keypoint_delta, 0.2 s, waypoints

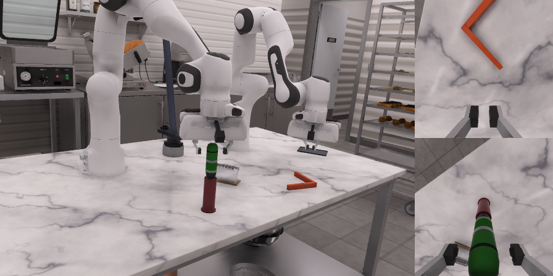R 34 298 1031, 1 100 0, -99 1 -16, 70. L 452 366 1409, 0 100 0, -94 0 35, 14. Camera 1257, 2 25 97, 100 -6 0

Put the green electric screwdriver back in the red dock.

R500471500 L500500500
